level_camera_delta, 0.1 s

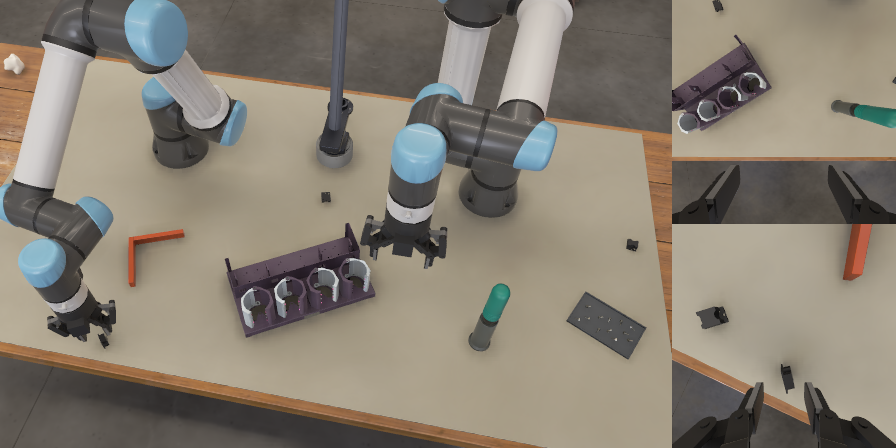R -510 1188 581, 1 100 1, 95 -1 30, 43. L 120 919 594, 0 100 0, 98 0 -19, 85. Camera 2011, 0 81 59, 100 0 0

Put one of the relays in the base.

R499501499500456500500 L500500500
